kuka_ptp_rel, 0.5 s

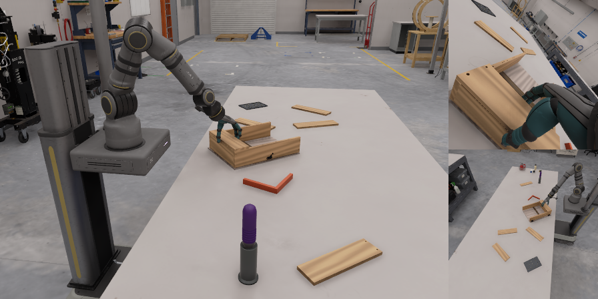R joints 31 22 50 131 -47 0 21, 422 166 86, -1 2 -100, 79 62 1, 69, tips 13 -1 105, 18 81 105, 4 81 106. Torso joints 505. Base. Camera 642 -1135 607, -16 90 -40, 98 17 -1

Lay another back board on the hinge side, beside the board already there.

PTP_REL {A1 10.63, A2 -1.56, A3 12.92, A4 0.21, A5 1.50, A6 4.98, A7 -0.86}
GRIP(76.0)
SET_thumb({thumb_x -0.1, thumb_y -2.9, thumb_z 0.0})
SET_index({index_x 0.1, index_y 1.8, index_z 0.0})
SET_middle({middle_x -0.1, middle_y 1.8, middle_z -0.9})
